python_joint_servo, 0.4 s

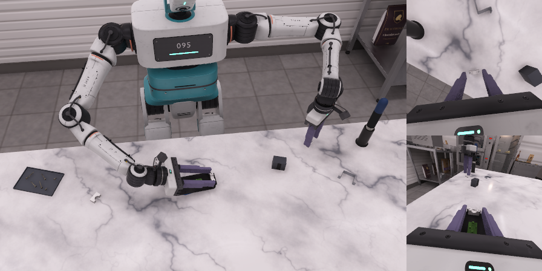R joints 56 34 -78 79 -41 47 -89, 476 38 790, -6 94 -34, 100 7 0, 46. L joints 75 87 -84 109 86 -82 61, 367 457 794, 0 0 -100, 62 -78 0, 48. Torso joints 279. Base. Camera 1164 -101 1821, -65 11 -76, 16 99 0
right.servo_j([0.977, 0.588, -1.369, 1.371, -0.721, 0.825, -1.560])
right.gripper.move(0.046)
left.servo_j([1.315, 1.524, -1.470, 1.907, 1.506, -1.427, 1.059])
left.gripper.move(0.048)
torso.move(0.279)
base.move(0.000, 0.000, 0.000)

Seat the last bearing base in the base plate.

right.servo_j([0.979, 0.588, -1.371, 1.374, -0.724, 0.822, -1.558])
right.gripper.move(0.049)
